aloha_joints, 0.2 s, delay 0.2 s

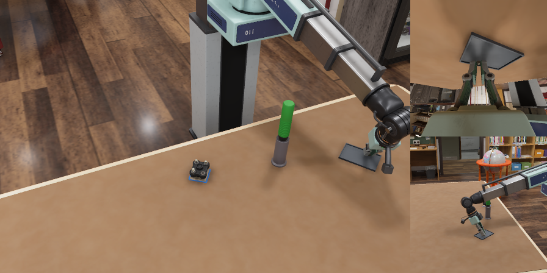R joints -5 75 127 127 15 -99 31, 643 110 30, -42 21 -88, -45 -89 0, 8. Torso joints 685. Base. Camera 1270 -720 879, -69 30 -66, 40 92 0
[-0.088, 1.309, 0.127, 0.127, 0.265, -1.722, 0.546, 0.08, 0.685, 0.000, 0.000, 0.000]

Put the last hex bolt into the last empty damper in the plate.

[-0.043, 1.300, 0.114, 0.114, 0.370, -1.630, 0.813, 0.07, 0.685, 0.000, 0.000, 0.000]
